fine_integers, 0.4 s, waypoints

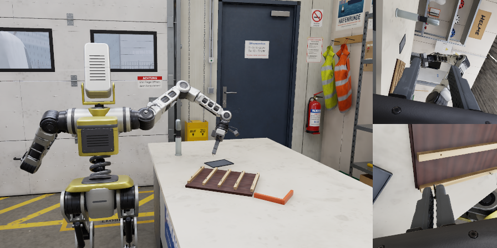R 55 -588 867, -24 39 -89, -89 27 36, 6. L 399 73 971, 0 -100 0, 0 0 100, 40. Base. Camera -1454 -124 1301, 96 -20 -17, -20 -98 0
5486,-58819,86744,-17373,24813,7303,604,39938,7282,97128,15699,-18,-33,4002,0,0,0

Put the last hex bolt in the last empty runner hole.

1549,-58662,85277,-18210,19902,6700,0,39947,7273,97128,15708,-2,-41,4002,0,-1,0
